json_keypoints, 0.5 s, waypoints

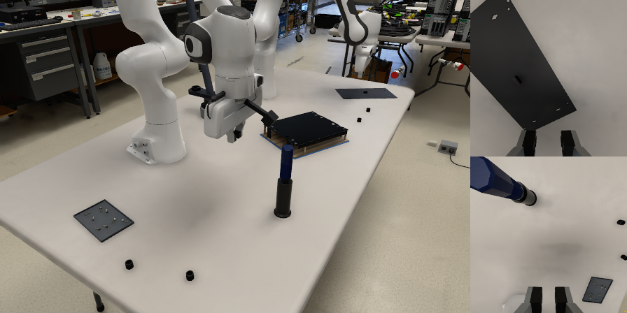R 442 -495 999, 0 1 -100, 1 -100 -1, 13. L 481 576 875, 0 0 -100, 6 -100 0, 26. Camera 842 -1113 1375, -47 72 -51, 84 54 -1
{"right": {"points": [442.6, -496.0, 1118.6, 442.2, -478.7, 998.6, 442.4, -512.0, 998.5]}, "left": {"points": [481.1, 576.2, 995.0, 482.2, 553.3, 875.0, 479.3, 599.3, 875.1]}}

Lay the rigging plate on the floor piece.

{"right": {"points": [376.9, -583.2, 1073.9, 376.5, -566.6, 953.9, 376.6, -599.9, 953.9]}, "left": {"points": [448.9, 639.7, 940.8, 451.1, 617.0, 820.8, 447.2, 663.0, 820.9]}}
